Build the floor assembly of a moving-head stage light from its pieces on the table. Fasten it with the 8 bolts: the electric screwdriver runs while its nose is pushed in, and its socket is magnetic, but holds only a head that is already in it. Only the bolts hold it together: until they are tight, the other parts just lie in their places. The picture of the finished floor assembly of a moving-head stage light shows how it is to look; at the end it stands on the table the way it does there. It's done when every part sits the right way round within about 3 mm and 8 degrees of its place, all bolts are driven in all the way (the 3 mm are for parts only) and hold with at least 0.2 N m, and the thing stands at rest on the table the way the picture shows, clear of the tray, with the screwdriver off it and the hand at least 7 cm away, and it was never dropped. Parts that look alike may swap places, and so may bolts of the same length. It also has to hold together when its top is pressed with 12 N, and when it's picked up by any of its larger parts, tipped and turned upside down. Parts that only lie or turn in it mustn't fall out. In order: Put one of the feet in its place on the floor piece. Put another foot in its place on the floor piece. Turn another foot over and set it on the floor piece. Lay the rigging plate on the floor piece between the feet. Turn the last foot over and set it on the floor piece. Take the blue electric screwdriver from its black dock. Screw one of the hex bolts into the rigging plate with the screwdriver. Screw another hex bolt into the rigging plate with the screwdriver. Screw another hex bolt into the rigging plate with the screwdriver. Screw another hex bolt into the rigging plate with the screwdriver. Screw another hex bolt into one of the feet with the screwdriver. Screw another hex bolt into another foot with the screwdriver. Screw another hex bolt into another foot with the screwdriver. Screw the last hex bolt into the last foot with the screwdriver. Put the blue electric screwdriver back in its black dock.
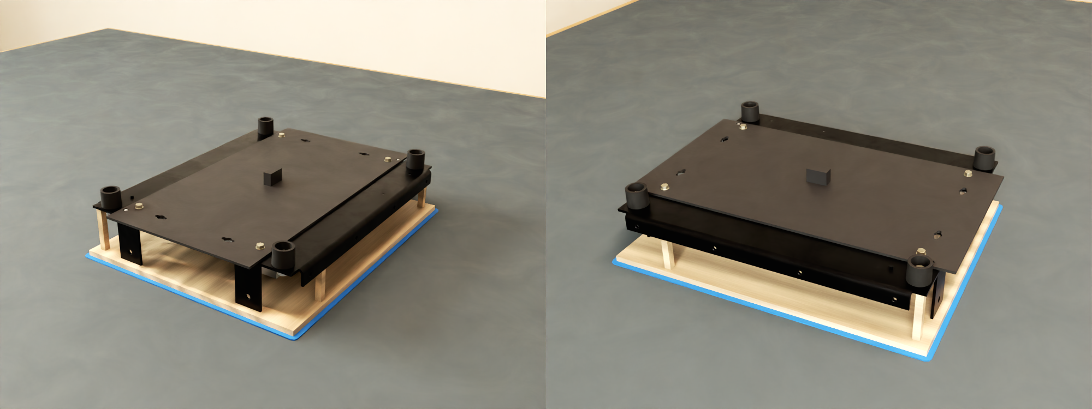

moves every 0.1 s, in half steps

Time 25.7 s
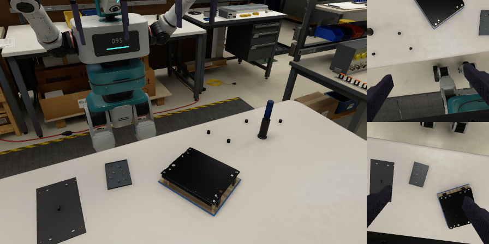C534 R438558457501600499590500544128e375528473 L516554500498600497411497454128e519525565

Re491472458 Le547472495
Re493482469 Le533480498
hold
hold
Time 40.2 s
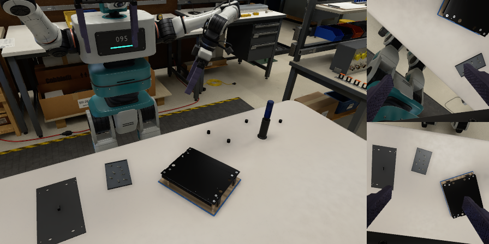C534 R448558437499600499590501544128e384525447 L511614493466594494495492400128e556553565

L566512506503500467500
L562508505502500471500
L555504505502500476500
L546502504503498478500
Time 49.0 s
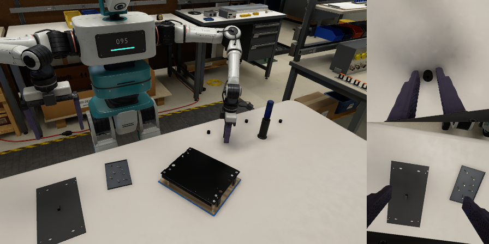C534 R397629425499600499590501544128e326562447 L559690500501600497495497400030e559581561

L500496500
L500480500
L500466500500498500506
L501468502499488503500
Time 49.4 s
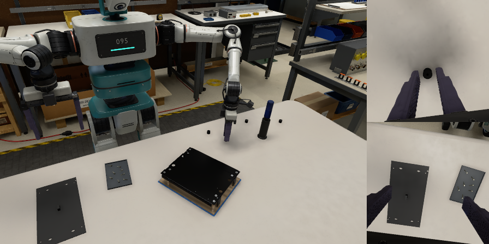C534 R397629425499600499590501544128e326562447 L559686500501600497495497400030e559580563

L501478504500478506500
L501488504501470508500
L501496504499466509500
L500500506497466510500
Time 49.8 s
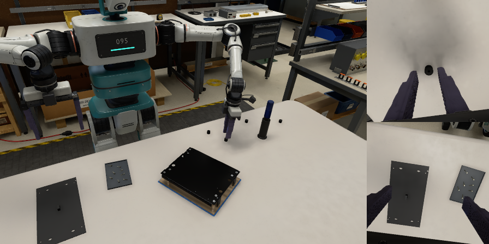C534 R397629425499600499590501544128e326562447 L558682501496600496517497401036e559579566

L499500504498468511500
L498498501494470517500
L497498499490474521500
L498498501489476523500
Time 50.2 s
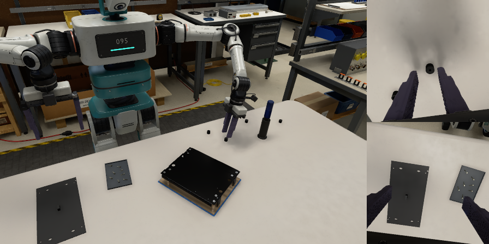C534 R397629425499600499590501544128e326562447 L558682501485598490539496408036e559580570

L497496499487474524500
L497496499487474522500
L497496497487476522500
L497496497487476522500
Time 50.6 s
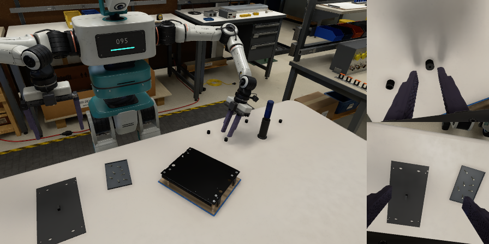C534 R397629425499600499590501544128e326562447 L557682501472593476557496418036e558582576

L499496496486476520500
L499496496483474519500
L501494496481474518500
L501494497481476518500
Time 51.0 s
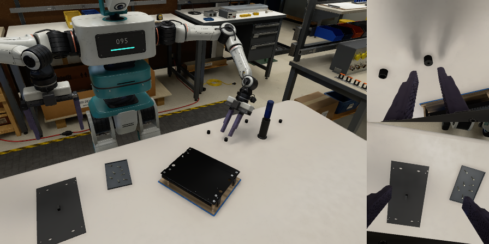C534 R397629425499600499590501544128e326562447 L556681500465584459572496431036e556583582

L501496497481476518500
L501496497481474518500
L502494499479478518500
L500492500475488520500
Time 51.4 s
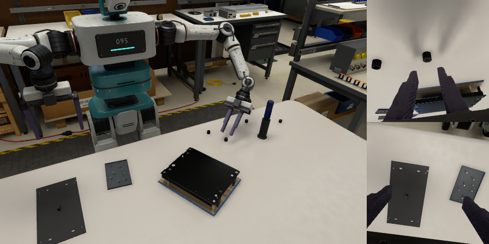C534 R397629425499600499590501544128e326562447 L556680499463572441584498445036e555583586

L499492498473496520500
L501490497471500519500
L501492497471500519500
L499498498476500515500e507526468
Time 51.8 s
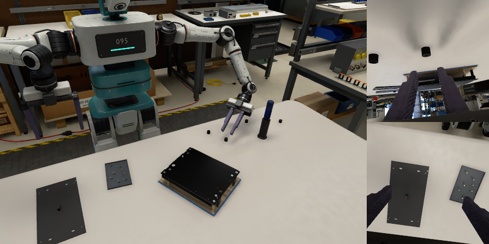C534 R397629425499600499590501544128e326562447 L556678499455551427585500447036e556587583

L499506498483500511500
L501512497491498505500
L500520500
L500514500
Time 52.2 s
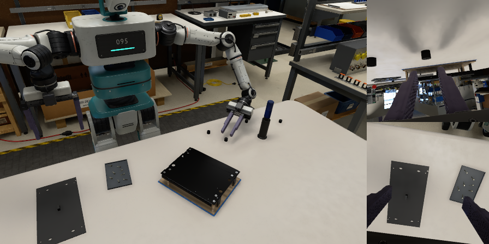C534 R397629425499600499590501544128e326563447 L556681499453543423585500448036e556592578

L500508500500500500500
L500504500
hold
hold
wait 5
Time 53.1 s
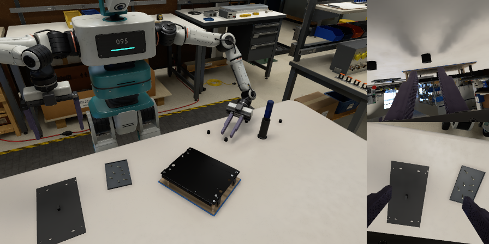C534 R397629425499600499590501544128e326563447 L556682499453543423585500448036e556593577

L500506500
L503512501
L503518501
L502520499
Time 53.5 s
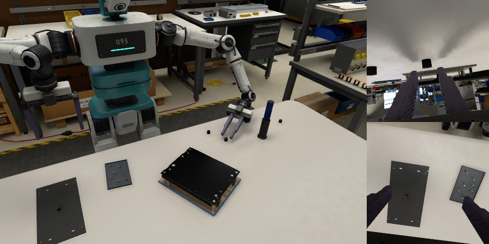C534 R397629425499600499590501544128e326563447 L557685499453543423585500448036e556594575

L502520499
L502516499
L500512500
L498508501
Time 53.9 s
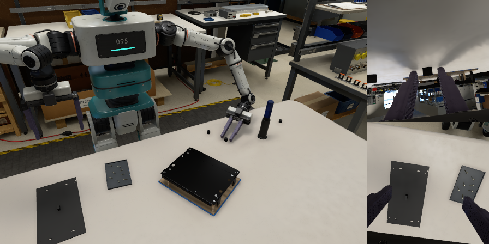C534 R397629425499600499590501544128e326563447 L557688499453543423585500447036e556597573

L500506500
L500506500
L500504500
hold
L502504499
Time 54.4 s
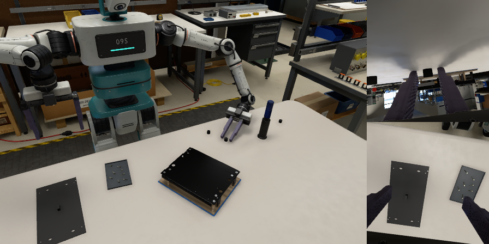C534 R397629425499600499590501544128e326563447 L557689499453542423585499448036e556598573

L502504499500500500464
hold
hold
hold
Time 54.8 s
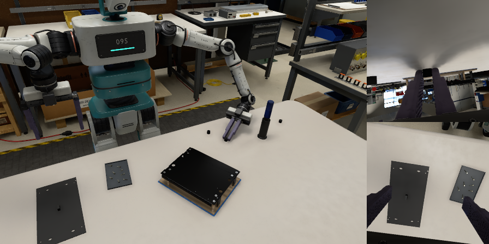C534 R397629425499600499590501544128e326563447 L557689499453542422585499448016e556598572

L500506500
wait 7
L500504500
L500500500
L500498500504500499500
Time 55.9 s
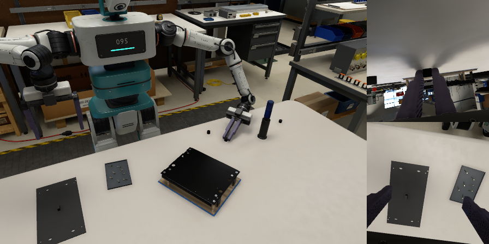C534 R397629425499600499590501544128e326563447 L557689499453542423585499447016e556598573

L500496500509500495500
L500494500516500490500
L498494501520500486500
L498494501526500484500
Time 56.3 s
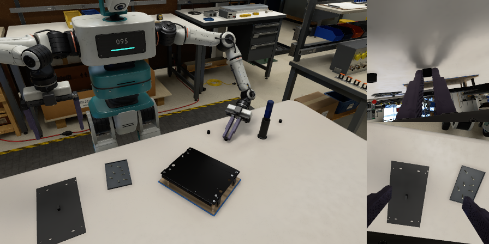C534 R397629425499600499590501544128e326563447 L557687499457556429585499448016e556591577

L500496500530500483500
L499496498531502480500
L499498498531502480500
L500500500531500480500
